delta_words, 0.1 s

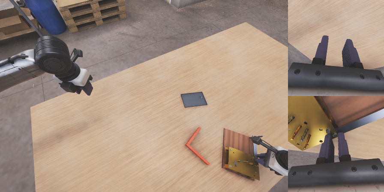R 554 607 -18, 4 100 -3, 61 0 79, 12. L -240 387 235, -1 100 0, 99 1 -16, 32. Base. Head 2 62. Camera 662, 0 88 47, 100 0 0

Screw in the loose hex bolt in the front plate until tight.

R right 0 ccw 2 L right 0 B500500500 E499500
